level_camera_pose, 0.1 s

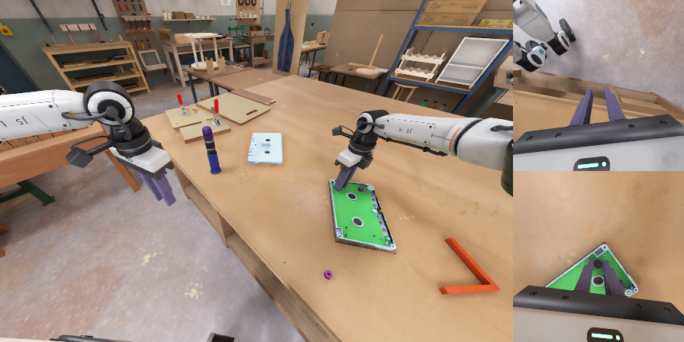R 316 480 433, 0 100 0, 84 0 54, 23. L -251 374 294, 0 100 0, -89 0 45, 29. Base. Camera 512, 0 68 73, 100 0 0
R579620358500600500584500554023 L437594324500600500411500545029 B500500500

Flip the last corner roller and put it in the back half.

R579619358
